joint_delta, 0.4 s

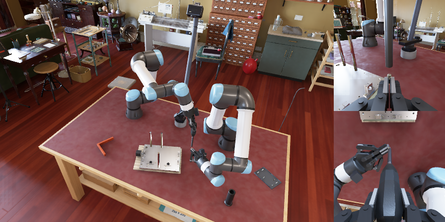R joints 48 18 76 104 73 -60, 344 211 334, -11 32 -94, -94 -34 -1, 32. L joints -16 23 116 58 57 5, 360 234 124, -64 -76 -13, -76 64 0, 2. Camera 1371 489 1252, -72 -33 -61, -42 91 2

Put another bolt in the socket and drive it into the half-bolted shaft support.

R500500499499500500490 L502494505500496500498
